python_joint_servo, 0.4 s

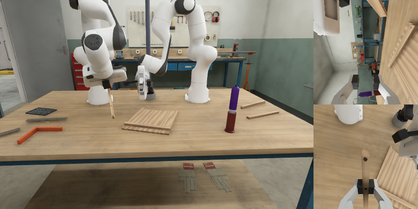R joints 16 8 1 128 11 84 0, 424 -206 966, -64 -1 -77, -17 98 13, 9. L joints 67 16 7 143 -104 80 68, 360 -40 943, 99 -1 -11, -11 1 -99, 25. Camera 1343 5 1186, -94 4 -33, 4 100 0
right.servo_j([0.284, 0.136, 0.024, 2.226, 0.186, 1.458, -0.003])
right.gripper.move(0.009)
left.servo_j([1.172, 0.276, 0.126, 2.499, -1.812, 1.392, 1.192])
left.gripper.move(0.025)

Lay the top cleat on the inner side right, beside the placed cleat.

right.servo_j([0.260, 0.245, 0.045, 2.077, 0.220, 1.663, -0.237])
right.gripper.move(0.000)
left.servo_j([1.186, 0.337, 0.107, 2.458, -1.850, 1.502, 1.233])
left.gripper.move(0.035)
